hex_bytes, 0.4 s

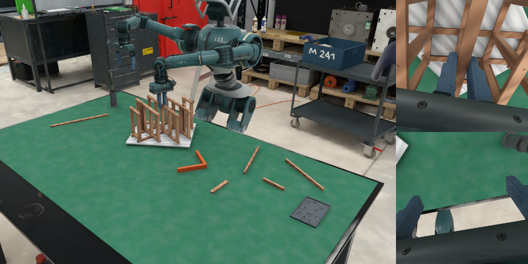R -399 534 1912, 0 100 0, -76 0 65, 110. L -174 652 1614, 0 100 0, -83 0 -55, 14. Base. Camera 821, 0 44 90, 100 -1 0

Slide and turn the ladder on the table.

8008008008008008000007AC6E0800801808A60FFB800800800
